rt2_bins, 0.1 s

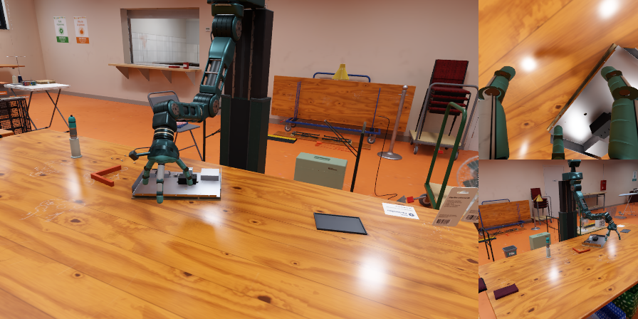R 574 92 79, 0 0 -100, -85 -53 0, 148, tips 0 -84 153, 73 42 153, -73 42 152. Base. Camera 1225 714 494, -83 -45 -34, -49 87 5

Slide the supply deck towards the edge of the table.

0 128 128 127 128 128 128 0 128 128 128 128 128 128 128 128 128 128 128 128
